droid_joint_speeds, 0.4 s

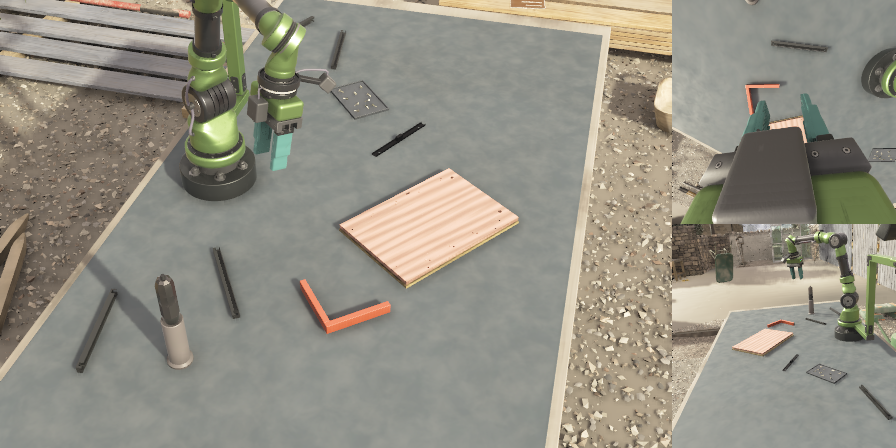R joints 29 7 -15 86 -42 105 53, 249 -282 319, -12 -14 -98, -77 64 1, 46. Camera 716 -1380 1203, -23 71 -66, 96 29 -2

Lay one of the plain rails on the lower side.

[0.10, 0.30, -0.24, -0.22, -0.07, 0.28, 0.92, 0.51]
